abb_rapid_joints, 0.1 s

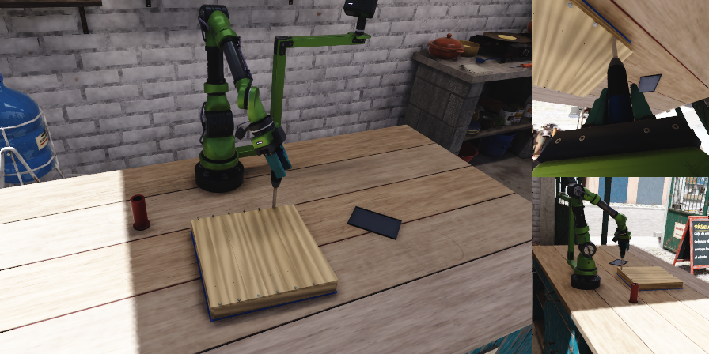R joints 7 -19 11 141 25 46 -78, 280 101 187, 36 36 -86, -71 71 0, 36. Camera 1088 -319 751, -76 35 -55, 39 92 5
MoveAbsJ [6.6,-19.2,10.9,141.2,25.4,45.9,-77.9], vmax, fine, tool0;
g_MoveTo 35.7;

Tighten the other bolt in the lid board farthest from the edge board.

MoveAbsJ [6.2,-18.7,10.5,142.0,26.9,44.5,-78.8], vmax, fine, tool0;
g_MoveTo 0.0;
